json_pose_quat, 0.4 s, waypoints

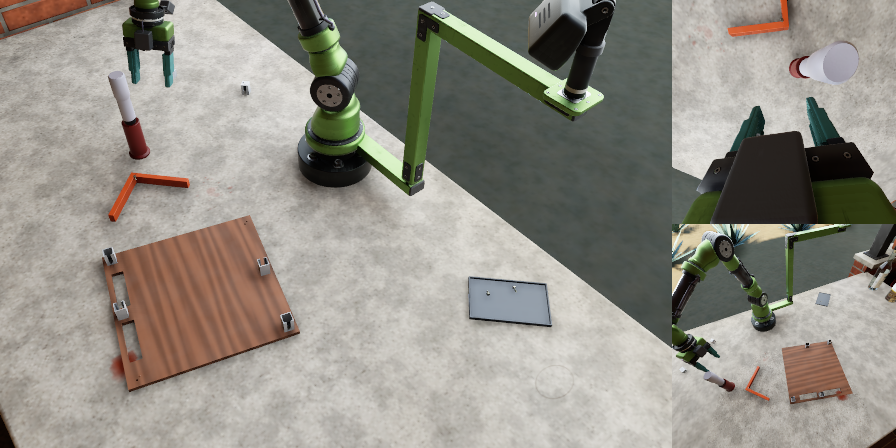R 266 -308 174, 21 12 -97, 73 -67 8, 62. Camera 659 857 970, -41 -54 -74, -79 61 0
{"arm": {"position": [0.266, -0.308, 0.174], "rotation": [0.011, -0.907, -0.403, -0.121], "gripper": 0.062}}

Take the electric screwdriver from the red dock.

{"arm": {"position": [0.300, -0.332, 0.182], "rotation": [0.088, -0.899, -0.339, -0.262]}}
